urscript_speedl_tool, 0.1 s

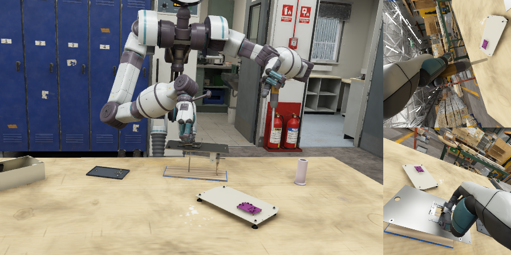R 12 397 1352, 12 99 -5, -20 -3 -98, 3, tips 25 41 133, 27 72 134, 9 56 79. L 380 141 1283, 63 41 -66, 70 6 71, 0, tips 82 -119 97, 31 -41 85, 8 -49 68. Base. Camera 532, 2 24 97, 100 -6 0

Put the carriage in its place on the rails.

speedl(in_tool([0.000, 0.000, 0.000, 0.00, 0.00, 0.00]), a=5) # right
rq_move(255) # right
set_thumb([-0.001, -0.025, 0.008]) # right
set_index([-0.004, 0.031, 0.019]) # right
set_middle([0.000, 0.000, 0.000]) # right
speedl(in_tool([0.000, 0.000, 0.000, 0.00, 0.00, 0.00]), a=5) # left
rq_move(255) # left
set_thumb([0.000, 0.000, 0.000]) # left
set_index([0.000, 0.000, 0.000]) # left
set_middle([0.000, 0.000, 0.000]) # left
set_base([0.000, 0.000, 0.00])
